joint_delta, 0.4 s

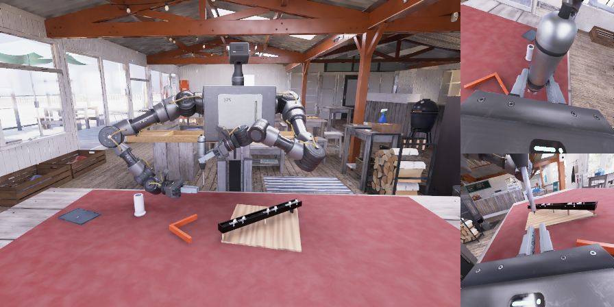R joints 33 69 -115 114 37 37 -145, 273 -227 92, 34 94 0, 94 -34 0, 11. L joints 57 3 -73 125 -54 -32 -96, 286 -191 242, -8 -87 -48, -100 9 0, 35. Torso joints 741. Base. Camera 1359 -188 527, -96 11 -24, 11 99 0

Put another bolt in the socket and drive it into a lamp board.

R544526502541433447490500 L502554526486510563461465 B500500500
